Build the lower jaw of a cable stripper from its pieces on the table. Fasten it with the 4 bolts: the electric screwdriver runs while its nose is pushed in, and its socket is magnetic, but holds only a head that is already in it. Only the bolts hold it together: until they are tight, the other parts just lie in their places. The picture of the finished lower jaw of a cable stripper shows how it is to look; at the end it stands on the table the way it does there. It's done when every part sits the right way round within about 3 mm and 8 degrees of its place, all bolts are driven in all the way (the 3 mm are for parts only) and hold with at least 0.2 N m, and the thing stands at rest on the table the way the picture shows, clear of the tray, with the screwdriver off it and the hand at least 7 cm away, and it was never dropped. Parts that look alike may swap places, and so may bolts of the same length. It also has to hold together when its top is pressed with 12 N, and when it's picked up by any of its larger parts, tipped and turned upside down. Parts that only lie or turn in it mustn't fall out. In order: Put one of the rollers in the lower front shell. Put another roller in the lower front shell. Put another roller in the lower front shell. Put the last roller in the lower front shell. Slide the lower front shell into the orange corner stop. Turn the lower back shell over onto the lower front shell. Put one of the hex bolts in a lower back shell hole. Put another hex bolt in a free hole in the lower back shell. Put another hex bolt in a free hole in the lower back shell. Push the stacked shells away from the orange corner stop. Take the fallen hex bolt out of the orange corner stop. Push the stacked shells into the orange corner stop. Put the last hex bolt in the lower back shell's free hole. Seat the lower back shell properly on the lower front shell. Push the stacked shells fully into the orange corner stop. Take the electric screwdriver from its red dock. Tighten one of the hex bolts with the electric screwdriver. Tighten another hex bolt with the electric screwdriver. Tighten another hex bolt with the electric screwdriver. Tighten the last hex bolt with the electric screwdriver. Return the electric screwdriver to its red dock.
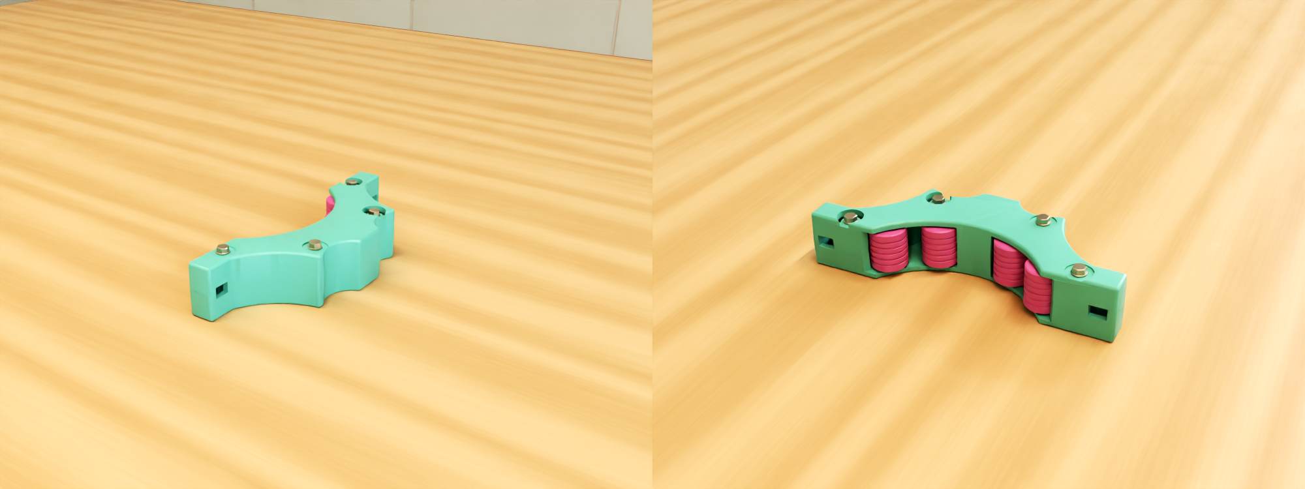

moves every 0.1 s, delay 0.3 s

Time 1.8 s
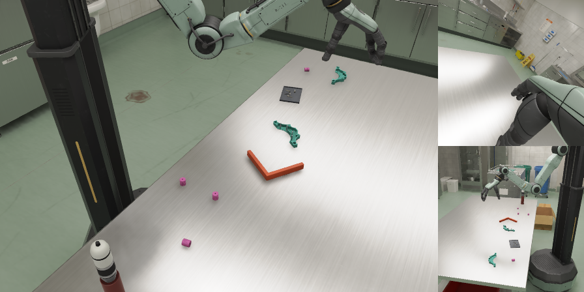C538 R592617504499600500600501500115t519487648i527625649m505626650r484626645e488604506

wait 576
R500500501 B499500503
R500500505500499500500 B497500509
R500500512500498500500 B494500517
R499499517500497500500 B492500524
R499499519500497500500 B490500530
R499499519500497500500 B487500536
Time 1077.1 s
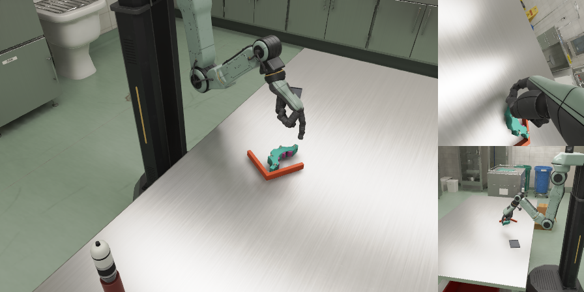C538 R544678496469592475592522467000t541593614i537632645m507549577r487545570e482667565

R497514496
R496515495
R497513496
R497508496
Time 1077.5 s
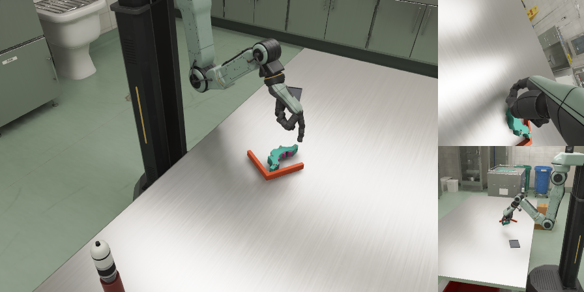C538 R543682495469592475592522467000t541593614i537632645m507549577r487545570e480667566

R497504496
R497501496
R497500496
R497500495
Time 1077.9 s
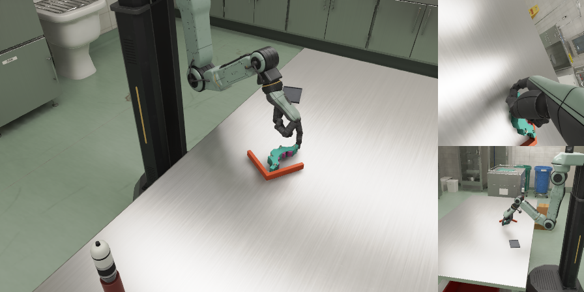C538 R542686493469592475592522467000t541593614i537632645m507549577r487545570e479667568

R497500495
R499498497
R501495500i500499501
R502490502
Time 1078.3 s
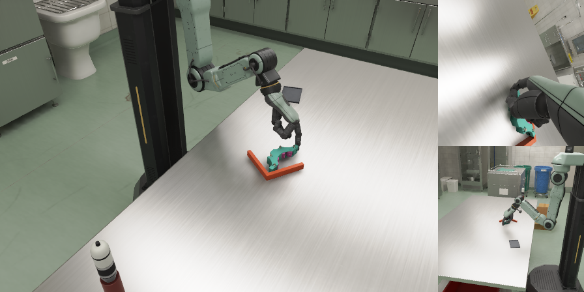C538 R541686491469592475592522467000t541593614i537632645m507549577r487545570e479667567

R503484503
R503479504
R503475504
R502476504
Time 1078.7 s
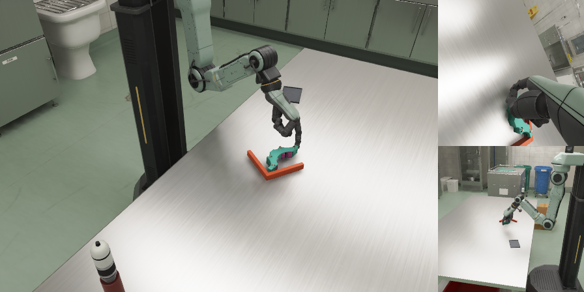C538 R541682492469592475592522467000t541593614i537632646m507549577r487545570e481667565

R501482503
R501490501
R500497500
hold
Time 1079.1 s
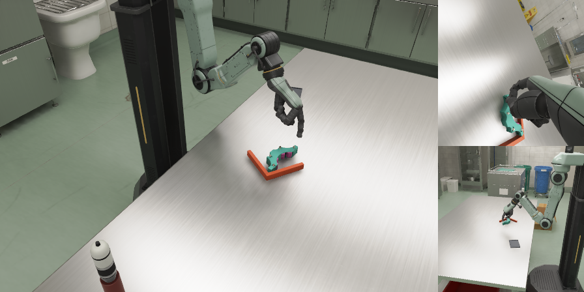C538 R542672494469592474592522467000t541593614i537631646m507549577r487545570e485666561

hold
hold
hold
hold
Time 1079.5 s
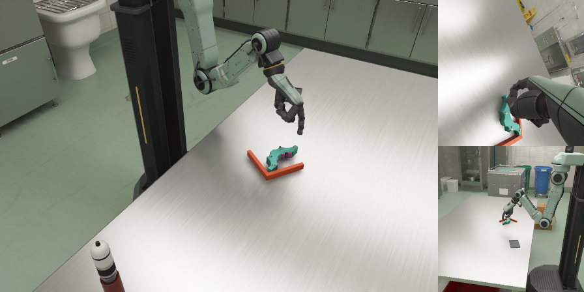C538 R542671494469592475592522467000t541593614i537631646m507549577r487545570e485666561

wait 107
Rt503501500i499497500m500500502
Rt514504500i497486498m500501512r500500507
Rt526511495i494472490m499515534r499506524
Rt533516486i495473483m499538547r497525543
Rt522516481i497484483m496543537r496539543
Rt511511485m500535519r496540528
